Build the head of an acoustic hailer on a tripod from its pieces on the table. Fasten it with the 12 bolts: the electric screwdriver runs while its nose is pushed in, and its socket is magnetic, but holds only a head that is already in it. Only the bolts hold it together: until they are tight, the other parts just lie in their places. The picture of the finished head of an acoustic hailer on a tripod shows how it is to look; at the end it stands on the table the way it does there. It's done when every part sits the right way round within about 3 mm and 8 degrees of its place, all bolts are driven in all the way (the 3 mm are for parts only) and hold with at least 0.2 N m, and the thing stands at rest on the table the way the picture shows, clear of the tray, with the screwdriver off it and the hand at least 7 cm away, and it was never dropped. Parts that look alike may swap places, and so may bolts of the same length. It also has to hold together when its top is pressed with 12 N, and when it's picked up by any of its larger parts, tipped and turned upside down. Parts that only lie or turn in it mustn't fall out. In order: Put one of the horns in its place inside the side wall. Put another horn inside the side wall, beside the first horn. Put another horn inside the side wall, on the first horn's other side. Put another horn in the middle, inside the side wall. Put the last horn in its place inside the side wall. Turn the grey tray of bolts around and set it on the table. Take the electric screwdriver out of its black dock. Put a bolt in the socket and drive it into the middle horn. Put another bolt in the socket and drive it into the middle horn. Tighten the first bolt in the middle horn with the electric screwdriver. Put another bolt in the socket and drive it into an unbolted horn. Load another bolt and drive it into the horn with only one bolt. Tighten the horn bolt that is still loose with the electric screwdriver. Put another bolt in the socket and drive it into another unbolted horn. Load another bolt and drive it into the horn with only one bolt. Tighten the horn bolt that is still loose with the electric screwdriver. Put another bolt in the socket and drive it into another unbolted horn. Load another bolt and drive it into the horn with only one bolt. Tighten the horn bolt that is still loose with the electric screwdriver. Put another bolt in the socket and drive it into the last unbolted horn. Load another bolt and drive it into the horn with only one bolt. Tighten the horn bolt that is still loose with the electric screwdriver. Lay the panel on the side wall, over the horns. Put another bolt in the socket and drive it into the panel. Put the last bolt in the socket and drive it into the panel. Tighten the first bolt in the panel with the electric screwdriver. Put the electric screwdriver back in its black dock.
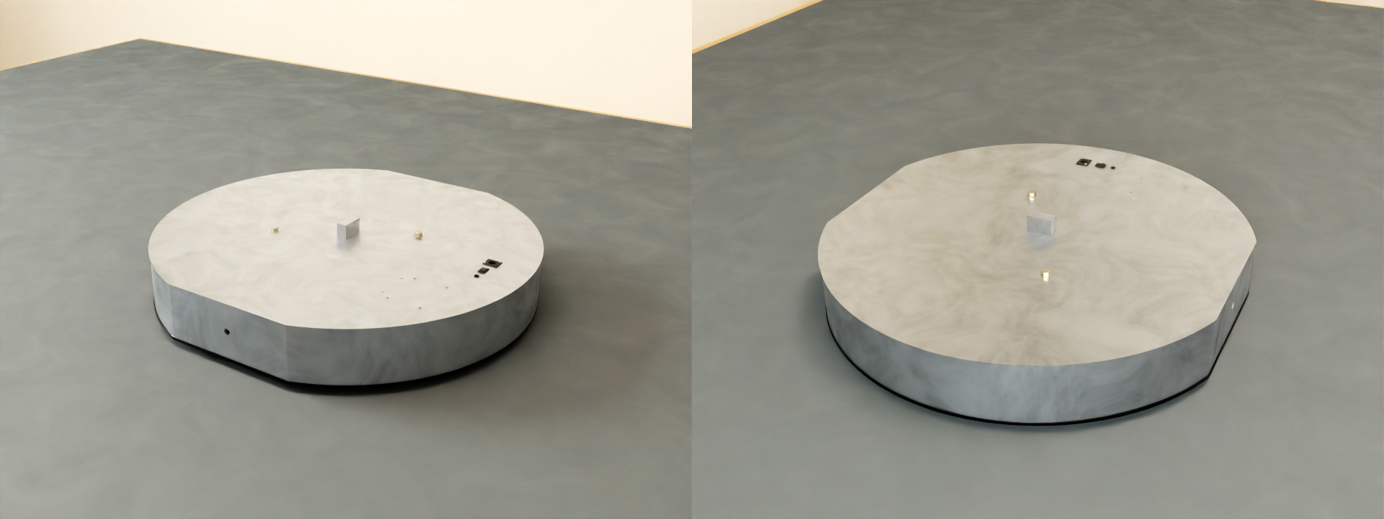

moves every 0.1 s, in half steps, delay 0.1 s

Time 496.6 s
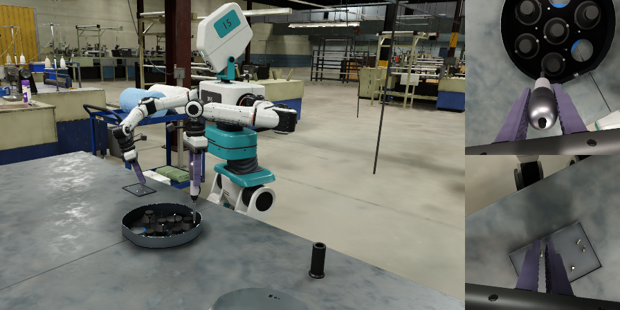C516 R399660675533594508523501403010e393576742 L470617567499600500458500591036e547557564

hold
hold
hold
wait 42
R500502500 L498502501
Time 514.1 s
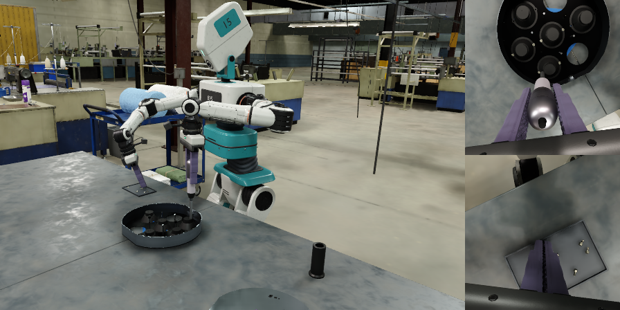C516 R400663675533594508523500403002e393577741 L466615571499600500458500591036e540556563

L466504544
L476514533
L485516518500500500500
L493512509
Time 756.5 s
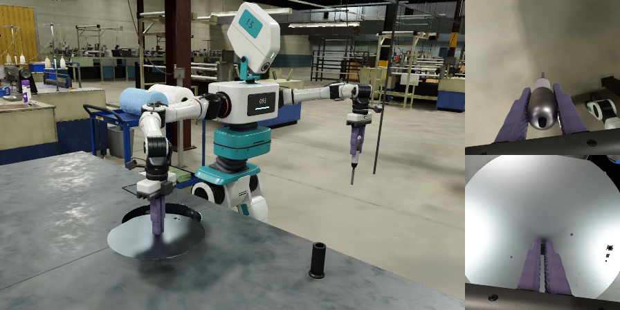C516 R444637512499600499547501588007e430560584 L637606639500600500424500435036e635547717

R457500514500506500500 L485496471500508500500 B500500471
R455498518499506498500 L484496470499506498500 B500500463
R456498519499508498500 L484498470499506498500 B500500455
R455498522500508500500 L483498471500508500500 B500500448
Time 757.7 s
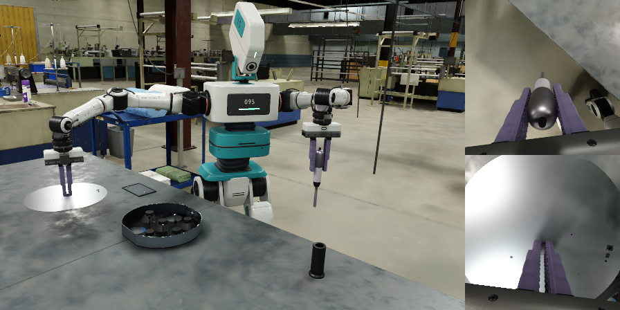C516 R341637597499600500592501539007e379554656 L570606572500600499400500498036e614546639

R496498509500502500500 L495498499 B500500419
B500500420
R502498499 L503496501 B500500422
R503498493 L505496501 B500500424
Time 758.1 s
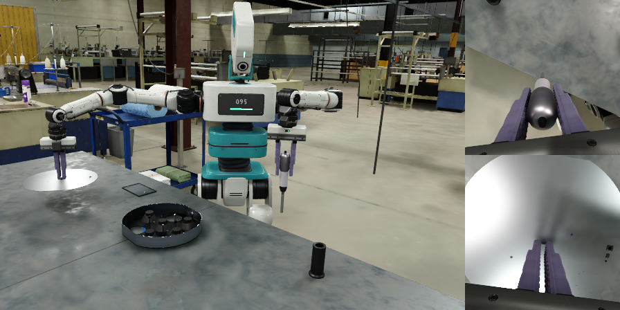C516 R323637636499600500598501517007e373554690 L541606561500600499402500520036e596546615

R505498488500498500500 L508498502500498500500 B500500428
R504498484 L514498503 B500500432
R505498476500496500500 L518498503500496500500 B500500438
R506498471500496500500 L522498501498494501500 B500500444
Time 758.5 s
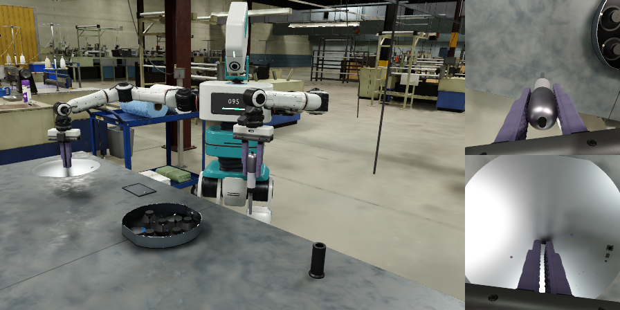C516 R314637673499600500600501498007e373555716 L515606558500600499408500538036e579546599

R506498466501494502500 L524498502 B500500450
R506498464501494502500 L527498503500496500500 B500500457
R504498460500494500500 L529496501502494499500 B500500464
R504498456500494500500 L532498499500492500500 B500500472
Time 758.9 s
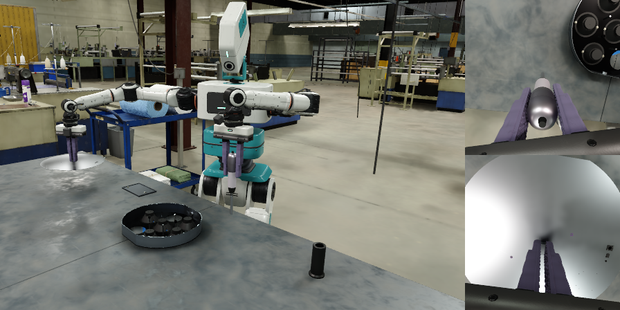C516 R313637692499600500599501489007e375557731 L502606558500600499412501547036e570547591

R502498452500494500500 L534498498500492500500 B500500481
R503498450500492500500 L537498499501492502500 B500500489
R504498449500492500500 L537498499501494502500
R503498454500494500500 L532498499500494500500
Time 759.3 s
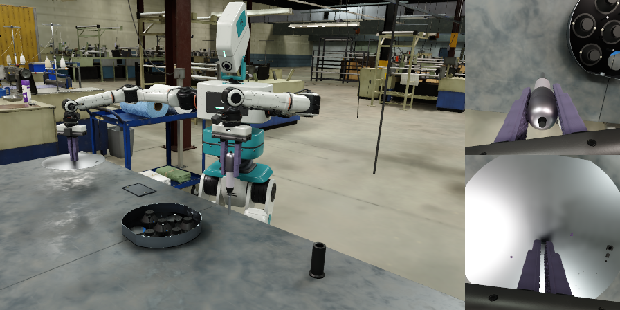C516 R313637689499600500600501490007e375560730 L504606558499600499411500545036e574547589

R501498467500496500500 L523498500
R500500481 L514498501502498499500
R500500493
L502498499500498500500
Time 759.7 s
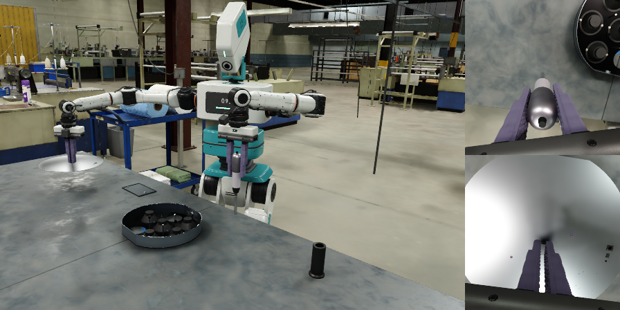C516 R313637683499600500600501492007e374561727 L507606558500600500410500543036e576547590

L500498500
hold
hold
R501498502500498500500
R500498500500500500500
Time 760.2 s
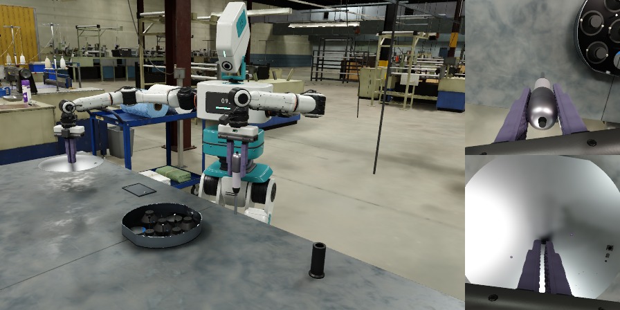C516 R313637683499600500600501492007e374561727 L507606558500600500410500543036e576547590

hold
hold
hold
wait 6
R503498498
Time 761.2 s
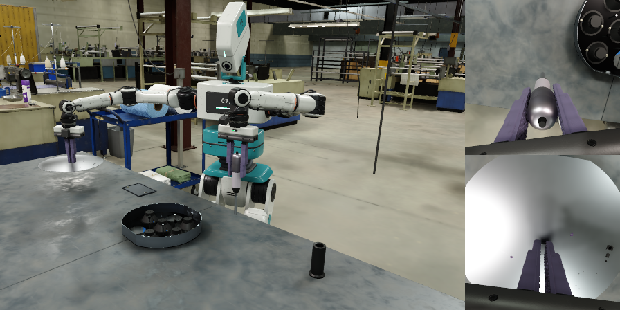C516 R313637683499600500600501492007e374561727 L507606558500600500410500543036e576547590

R511500491500502500500
R524500481500504500500
R541500467500506500500
R554498454500508500500
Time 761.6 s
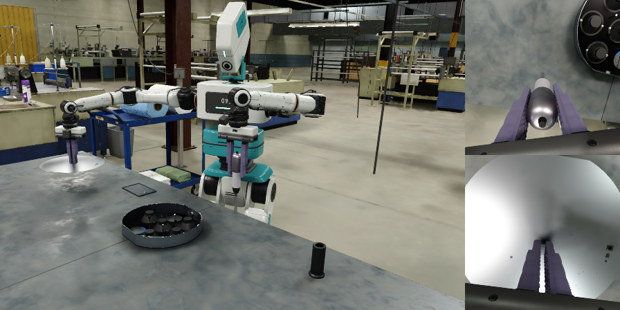C516 R320638677499600501599501488007e374560728 L507606558500600500410500543036e576547590

R566498447499510498500
R574498440499512498500
R578498435499512498500
R578498432499512498500
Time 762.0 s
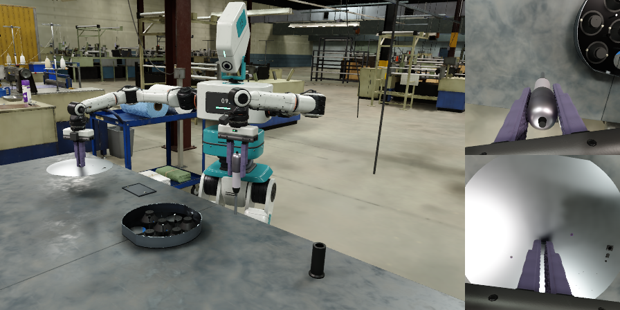C516 R334638665499600500598501481007e374560729 L507606558500600500410500543036e576547590

R578498432499512498500
R577498431499512498500
R576500429500512500500
R576502429500512500500
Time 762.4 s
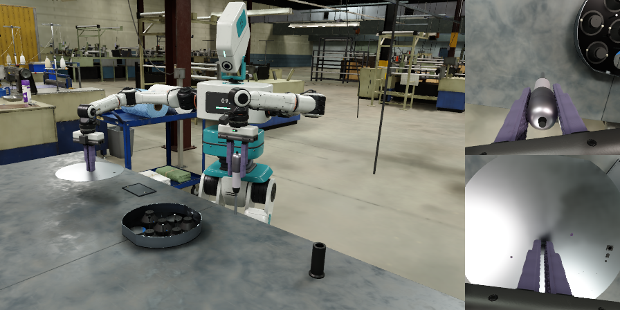C516 R350638650499600500596501471007e373563722 L507606558500600500410500543036e576547590

R575500430499512498500
R574498433499512498500
R577498433499512498500e497514444
R578500435499512498500
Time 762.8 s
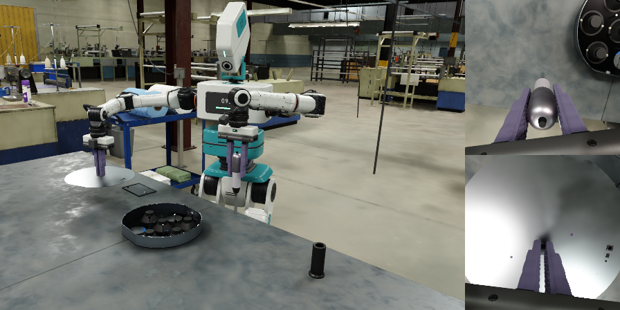C516 R367638635499600500593501462007e372567711 L507606558500600500410500543036e576547590

R577500433500512500500
R577500431500512500500
R579498430499512498500
R577496431497512499500
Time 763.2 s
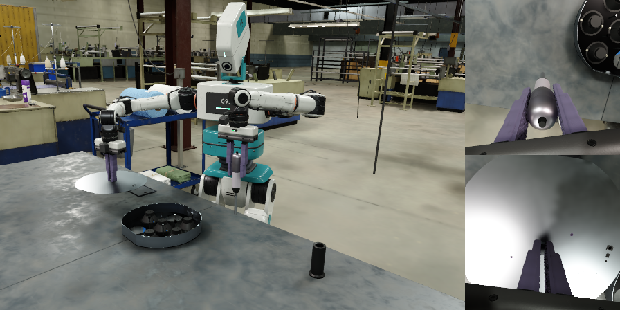C516 R386638617500600501588500453007e373571695 L507606558500600500410500543036e576547590

R576498432498512501500
R577500433500510500500
R577500433500510500500
R577498433497512499500
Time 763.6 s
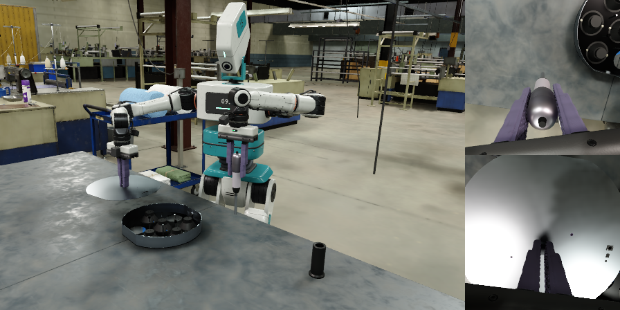C516 R401638604499600501584501446007e379575677 L507606558500600500410500543036e576547590

R578498435497512499500
R580496434500512500500
R580496434500512500500
R577498433498512501500
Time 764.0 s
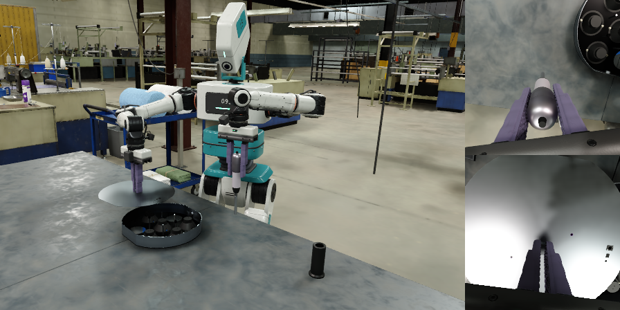C516 R418638589500600501578501438007e390576660 L507606558500600500410500543036e576547590

R572498434497512499500
R572498434497512499500
R572500437498512501500
R567508441498510501500
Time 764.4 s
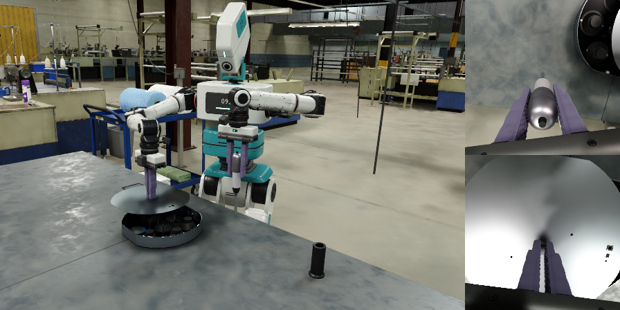C516 R433638575499600501572501431007e405575645 L507606558500600500410500543036e576547590

R555518451497508499500
R541528464497506499500
R524534478
R511534491500502500500
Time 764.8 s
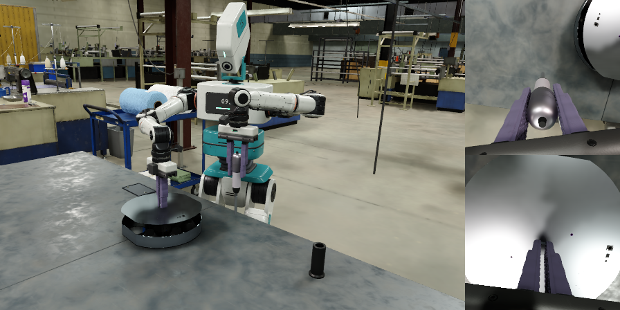C516 R443644566499600500569501428007e417576638 L507606558500600500410500543036e576547590

R503526498
R502518499
hold
R500500500
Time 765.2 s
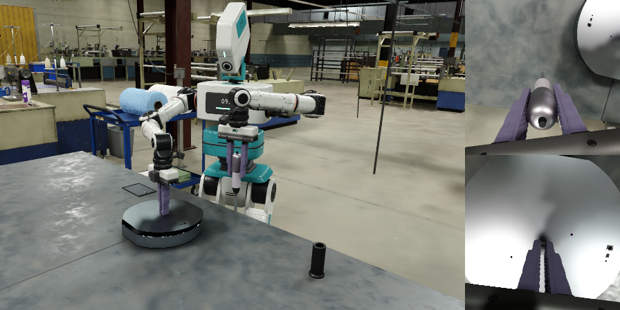C516 R443648566500600500568501427007e419578638 L507606558500600500410500543036e576548590

hold
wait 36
R500502500
R500508500
R500512500
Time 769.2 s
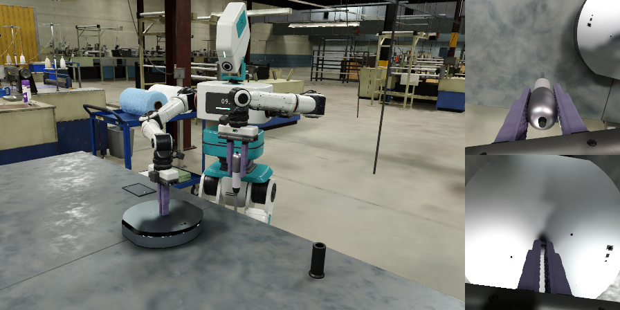C516 R443649566500600501568501427007e419579638 L507606558500600500410500543036e576548590

R500516500
R500514500
R501510502
hold
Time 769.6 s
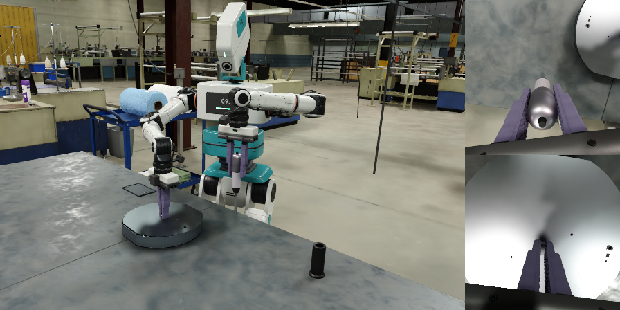C516 R443652566500600500569501427007e419580638 L507606558500600500410500543036e576548590

hold
R498502501
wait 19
R497504499
R495504499
hold
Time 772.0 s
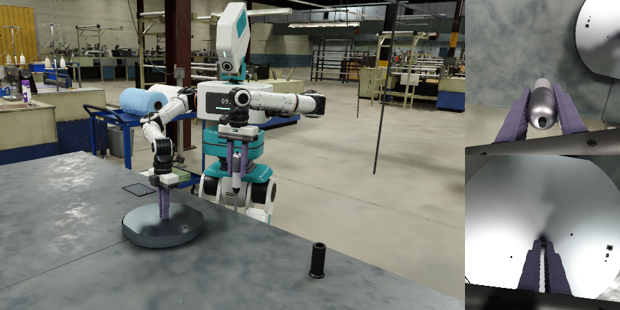C516 R443652566500600500569501427007e419580638 L507606558500600500410500543036e576548590

R493504500
R493502500
R493502500
hold
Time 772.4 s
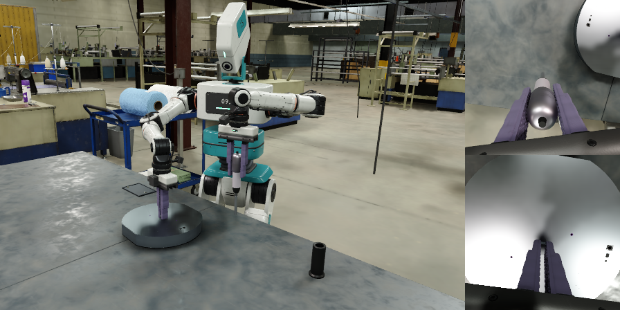C516 R442652566500600500568501427007e419580638 L507606558500600500410500543036e576548590

hold
R499502498
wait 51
R500504500500500500517
hold
hold
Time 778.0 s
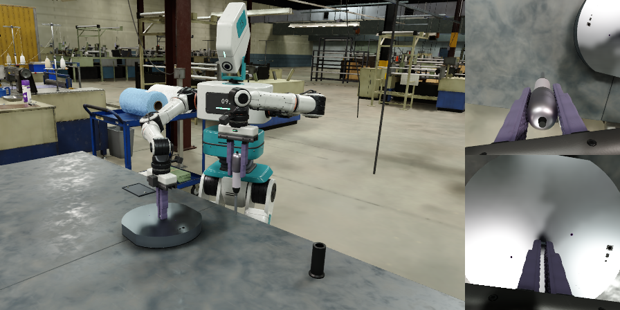C516 R442652566500600501568501427007e419580638 L507606558500600500410500543036e576548590

hold
hold
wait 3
R500498500
R500486500
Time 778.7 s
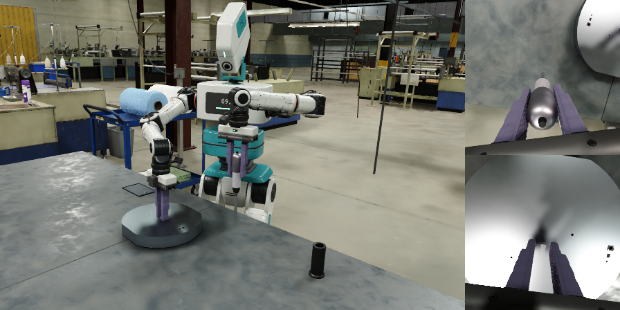C516 R442652566500600501568501427024e419580638 L507606558500600500410500543036e576548590

R500470500
R500456500
R500448500
R501452502
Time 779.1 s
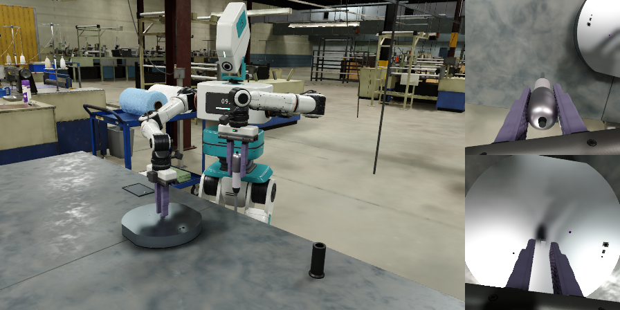C516 R442645566500600500568501427024e417576638 L507606558500600500410500543036e576548590

R500464500
R500480500
hold
hold
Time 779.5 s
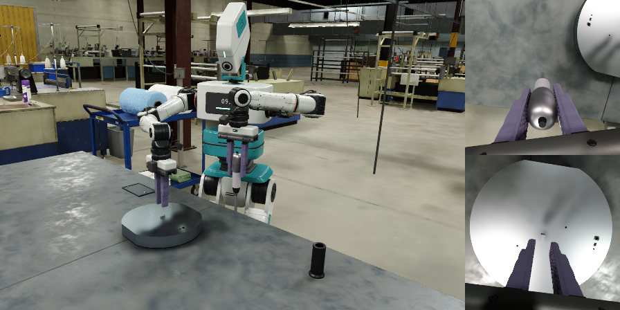C516 R442639566500600500568501427024e417574638 L507606558500600500410500543036e576548590

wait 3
R498500501 L498498501 B500500497
R491500505498502501500 L491498501500502500500 B500500489
R477500512500506500500 L475498501500504500500 B500500477
R461500521500508500500 L460498503500508500500 B500500464
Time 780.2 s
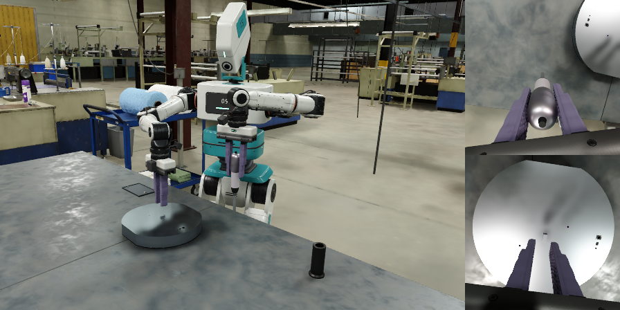C516 R438639568499600500566501425024e413574642 L503606558499600500411500546036e570548587

R455500527500510500500 L451498504499510498500 B500500453
R457500530499510498500 L450498506499510498500 B500500444
R464500529499508498500 L457498509498510501500 B500500436
R470500527502508499500 L464498510498508501500 B500500430
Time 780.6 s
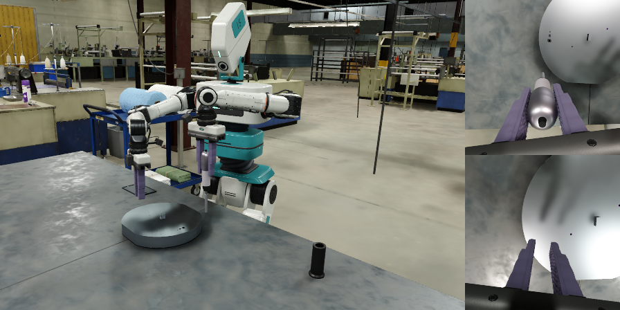C516 R410639587499600500547500412024e397575667 L472606563500600500423500564036e542547580

R478500525502506499500 L471496510500506500500 B500500427
R483500519500504500500 L480498510500504500500 B500500425
R491500512500504500500 L488498507 B500500425
B500500427
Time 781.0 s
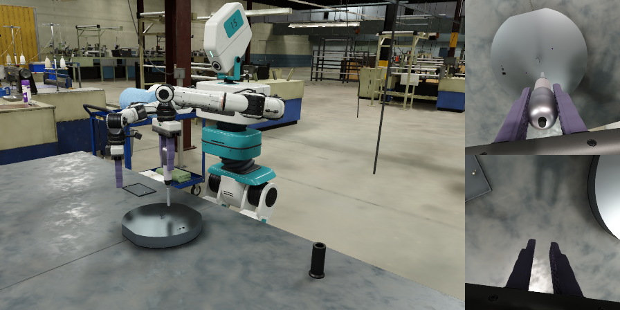C516 R384639618500600500522500403024e390576698 L437606578500600500443500582036e509547578

R503500498 L503496498 B500500432
R507500489501496502500 L509498492 B500500438
R511500479501494502500 L518498487501496502500 B500500446
R512498470500494500500 L524498481501494502500 B500500456
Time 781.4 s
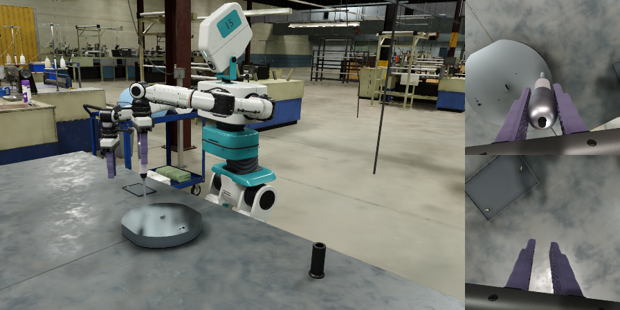C516 R371639644500600500503500400024e393575719 L415606595500600499461501592036e488547579

R515498463500494500500 L529498474501492502500 B500500467
R518500457500490500500 L533498469500490500500 B500500479
R520500451501490502500 L536496467500490500500 B500500491
R520498451501490502500 L537496469502490499500
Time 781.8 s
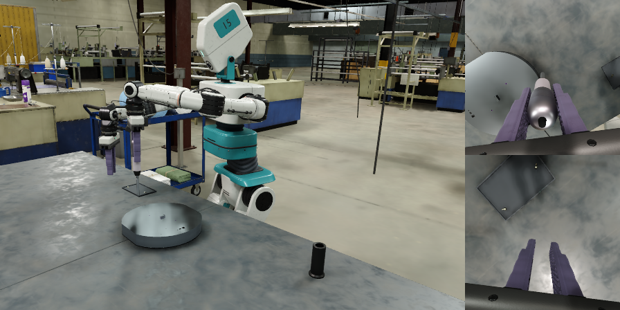C516 R370639648500600500500500400024e397574718 L412606597499600500463500593036e487548575

R516498460500492500500 L533498473502492499500
R509500476500496500500 L520498483
R504500491500498500500 L506498494499498498500
R501500497 L502498499
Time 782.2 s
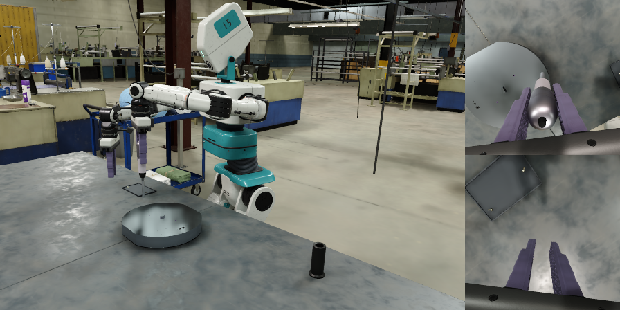C516 R373639640500600501505501400024e400573711 L418606592499600500458499591036e492548572

hold
hold
hold
hold
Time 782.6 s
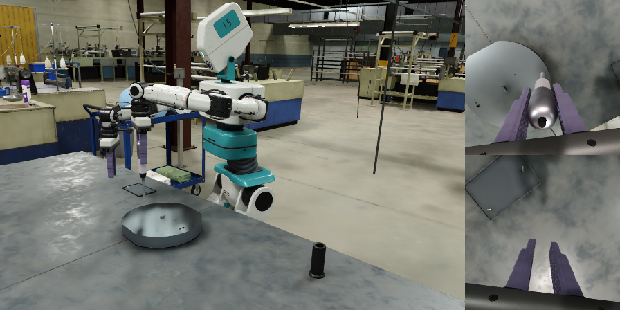C516 R373639640500600501505501400024e400573711 L418606592500600500458500591036e492548572

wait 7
R500500500500496500500
R504500502500490500500
R508502505500478500503
R511506507500464500500
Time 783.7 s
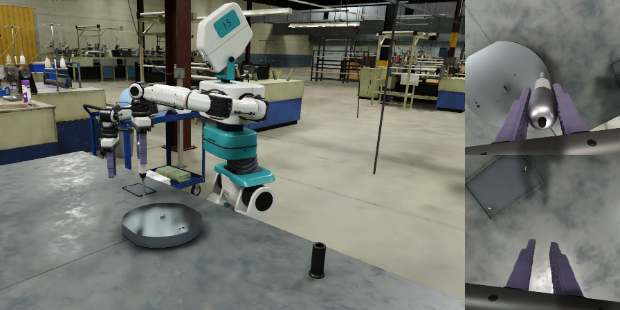C516 R374639640500600501518501402024e399574712 L418606592500600500458500591036e492548572

R517508509500452500500
R522508513500440500500
R523510515500434500493
R523512512500432500500
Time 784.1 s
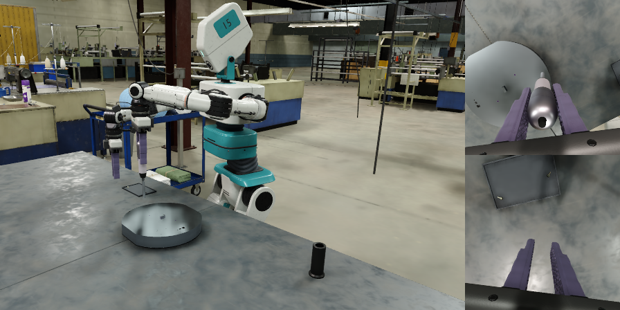C516 R378641643499600500554501416027e398575717 L418606592500600500458500591036e492548572

R523512512500432500492
R523512512500432500500
R523510515502432499500
R523510515501432497500
